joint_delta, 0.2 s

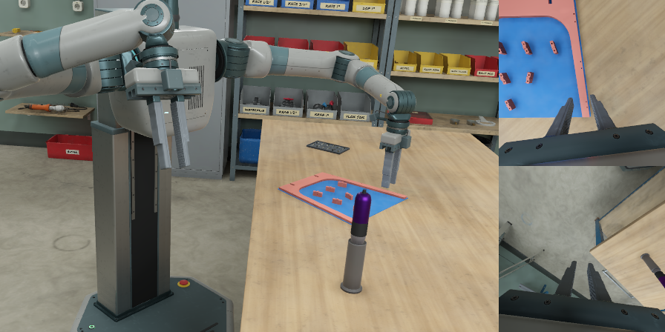R joints 101 67 -77 117 -99 99 -122, 585 -418 312, 40 -14 -90, 19 98 -6, 27. L joints 80 71 -90 100 -95 81 36, 551 499 43, 0 -1 -100, -11 99 -1, 42. Torso joints 631. Base. Camera 1299 -1021 632, -63 71 -33, 73 68 6

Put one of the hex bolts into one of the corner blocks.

L532511523542518552628470
